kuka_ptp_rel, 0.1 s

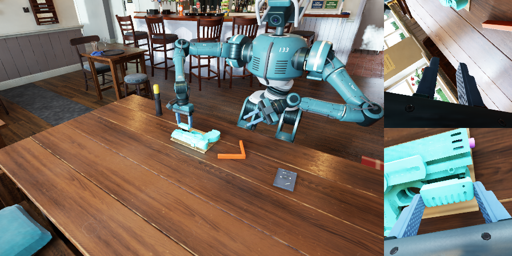R joints 101 55 -125 98 -85 61 39, 453 -305 840, -1 5 -100, 0 -100 -5, 69. L joints 39 51 -63 134 -156 41 88, 417 38 948, 59 -68 -43, 26 66 -70, 26. Torso joints 385. Base. Camera 1279 373 1443, -69 -52 -51, -59 80 -3

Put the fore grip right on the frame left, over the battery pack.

R: PTP_REL {A1 -0.51, A2 -0.30, A3 0.00, A4 -0.50, A5 -0.05, A6 -0.38, A7 -0.13}
R: GRIP(59.2)
